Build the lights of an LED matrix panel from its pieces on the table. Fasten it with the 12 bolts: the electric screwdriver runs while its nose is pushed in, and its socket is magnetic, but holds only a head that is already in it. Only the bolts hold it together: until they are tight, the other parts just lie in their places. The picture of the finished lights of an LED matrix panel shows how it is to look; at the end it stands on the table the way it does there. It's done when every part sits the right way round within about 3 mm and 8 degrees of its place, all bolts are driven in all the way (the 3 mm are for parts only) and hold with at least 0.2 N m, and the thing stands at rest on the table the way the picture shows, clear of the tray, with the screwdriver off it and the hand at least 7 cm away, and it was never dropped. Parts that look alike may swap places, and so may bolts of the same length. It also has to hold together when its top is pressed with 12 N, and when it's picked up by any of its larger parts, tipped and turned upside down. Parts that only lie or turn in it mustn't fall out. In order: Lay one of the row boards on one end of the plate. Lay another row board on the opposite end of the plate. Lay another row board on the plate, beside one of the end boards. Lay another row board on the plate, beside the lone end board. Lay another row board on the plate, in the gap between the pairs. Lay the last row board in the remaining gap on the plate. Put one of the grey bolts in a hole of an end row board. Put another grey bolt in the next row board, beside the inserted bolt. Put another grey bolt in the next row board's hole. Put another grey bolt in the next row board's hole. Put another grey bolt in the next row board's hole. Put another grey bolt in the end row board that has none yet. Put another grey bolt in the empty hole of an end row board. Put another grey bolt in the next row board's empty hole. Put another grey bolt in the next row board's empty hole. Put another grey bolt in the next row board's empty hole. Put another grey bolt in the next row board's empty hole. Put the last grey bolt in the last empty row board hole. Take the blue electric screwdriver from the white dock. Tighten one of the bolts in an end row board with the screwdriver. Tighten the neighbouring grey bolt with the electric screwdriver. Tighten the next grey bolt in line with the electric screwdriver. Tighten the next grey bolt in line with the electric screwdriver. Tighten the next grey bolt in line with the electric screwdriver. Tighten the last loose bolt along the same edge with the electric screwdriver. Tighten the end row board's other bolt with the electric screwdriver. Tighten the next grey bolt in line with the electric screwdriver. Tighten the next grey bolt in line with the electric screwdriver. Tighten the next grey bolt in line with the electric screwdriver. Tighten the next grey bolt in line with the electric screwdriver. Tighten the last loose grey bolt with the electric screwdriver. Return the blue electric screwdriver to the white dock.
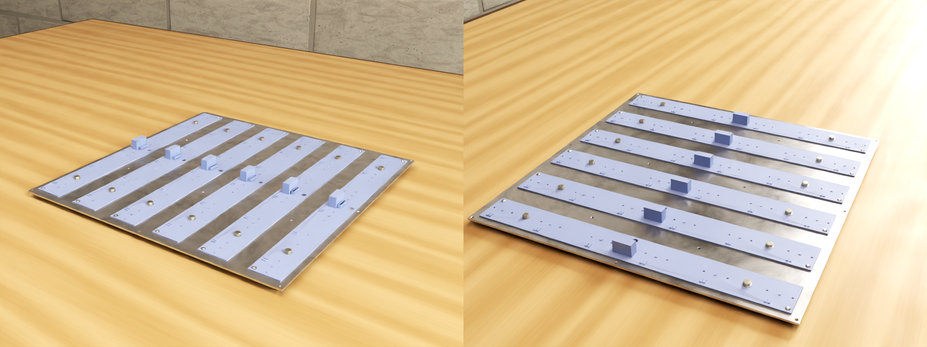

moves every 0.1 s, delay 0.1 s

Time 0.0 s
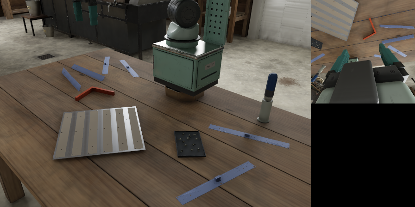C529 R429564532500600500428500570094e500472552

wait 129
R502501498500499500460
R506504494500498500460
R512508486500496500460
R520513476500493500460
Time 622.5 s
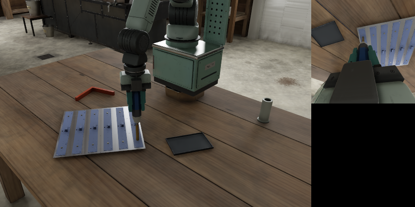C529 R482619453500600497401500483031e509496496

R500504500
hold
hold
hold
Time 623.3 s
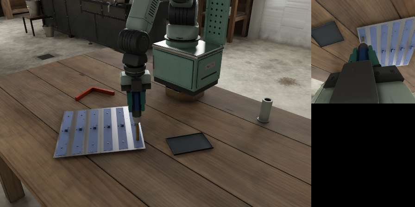C529 R482619453500600498401500483031e509496496

hold
hold
hold
hold
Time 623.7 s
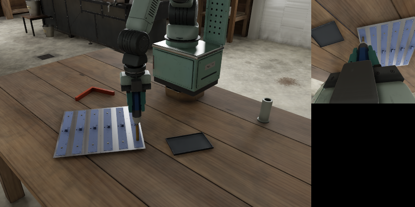C529 R482619453500600498401500483031e509496496

hold
hold
hold
hold
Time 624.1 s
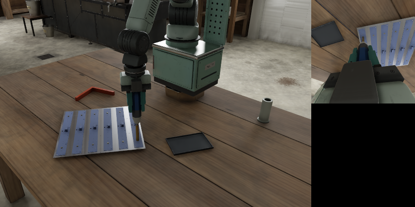C529 R482620453500600498401500483031e509496496

hold
hold
hold
hold
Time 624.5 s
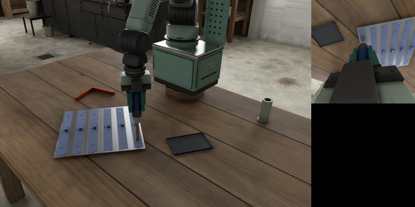C529 R482620452500600498401500483031e509496496

hold
hold
hold
hold
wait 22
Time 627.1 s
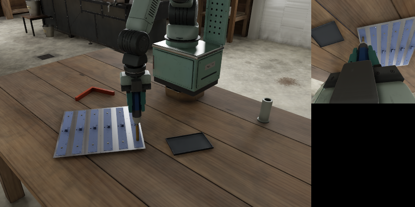C529 R482620452500600498401500483031e509496496

hold
hold
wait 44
Re488501503
Re482500506
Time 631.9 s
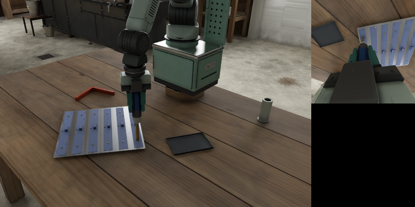C529 R482620452500600498401500483031e509496496

Re482501506
R501501501
R503498502499500502500e498497504
R507499502498500506500
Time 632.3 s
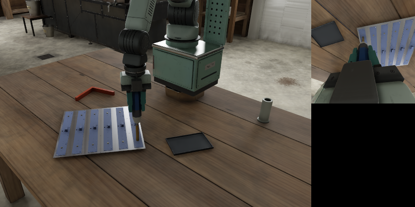C529 R482619453500600497401499483031e503496499

R512501503497500509500
R515501504497500512500
R517502505496500513500
R518503505496500513500
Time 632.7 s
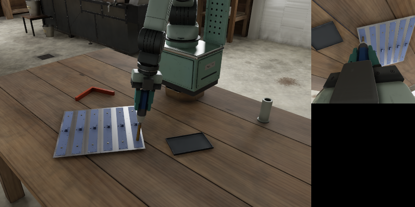C529 R488619454480598492404479484031e521493497

R519505505496500514500
R517505505496500512500
R514504505497500510500
R511502504498500507500
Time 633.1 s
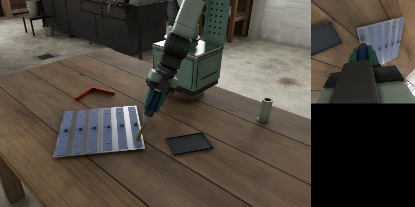C529 R495621456460591486410459486031e549498494

R506500503499500504500
R501495501
R500489500501500498500
R497482498502499493500
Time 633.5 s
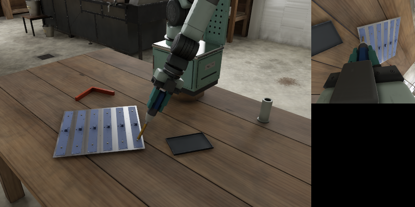C529 R496620457458589485411456486031e554500495

R491476495504499488500
R486472493506499485500
R482469492506499484500
R491468495506498483500
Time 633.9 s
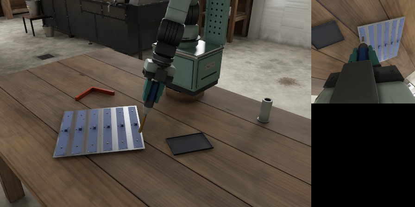C529 R491608455478597492404477482031e526487504

R507468502506497482500
R526473508505495486500
R541481512503494491500
R549487514502495496500
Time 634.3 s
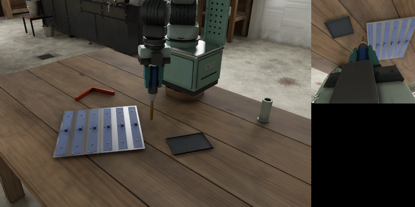C529 R500597457498600498403498475031e518481513

R552489516501495498500
R551491517500495499500
R549492516500495499500
R550494515500495500500
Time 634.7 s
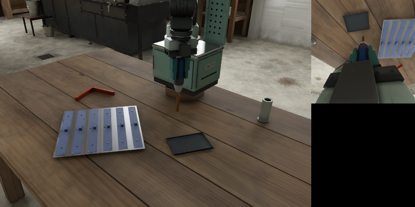C529 R520594464500600499405500469031e525477519

R552495517500495500500
R553494518500494499500
R551493516500495499500
R550493515500495500500
